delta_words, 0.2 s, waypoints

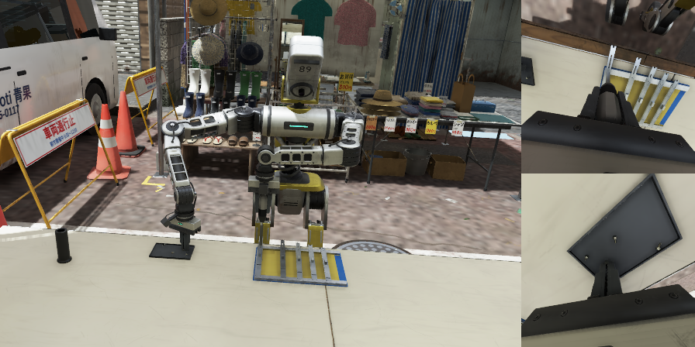R -237 833 1444, 1 100 2, -88 0 48, 2. L 42 679 1474, 0 100 1, 100 0 -5, 30. Base. Camera 1608, 2 34 94, 100 -5 0

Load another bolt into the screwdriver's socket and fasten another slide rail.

R right 0 close 2 L down 1 tipaway 0 close 30
